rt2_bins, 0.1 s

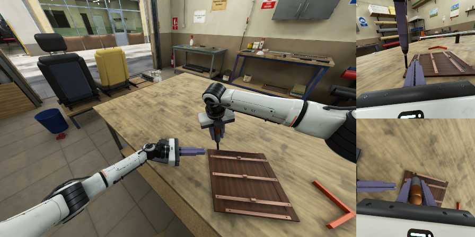R 577 -89 918, 24 -23 -94, 21 -93 29, 30. L 529 -30 844, 25 -97 -7, -97 -25 -1, 2. Base. Camera 154 17 1339, 77 15 -62, 20 -98 0

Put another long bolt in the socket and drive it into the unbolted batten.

0 125 130 127 124 123 128 254 128 128 128 128 128 128 255 128 128 128
